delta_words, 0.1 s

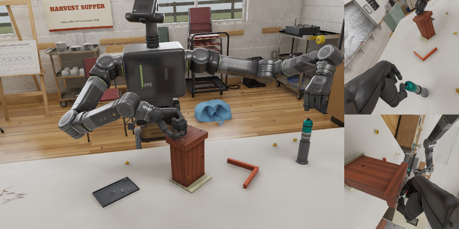R 13 451 841, 58 50 -64, 73 1 68, 0, tips 17 37 107, 19 57 108, 6 43 74, -10 40 66, -21 39 59. L 506 427 960, -3 100 -3, 67 4 74, 3, tips 18 -34 106, 18 -60 108, 6 -44 74, -10 -40 66, -22 -39 60. Base. Camera 654, -2 40 92, 100 5 0

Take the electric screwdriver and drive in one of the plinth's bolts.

R right 0t500500499i500500500m500500499r500500500l500500500 L down 1 tipaway 0 close 1t500500500i500501500m500500500r500500500l500500500 B500500500
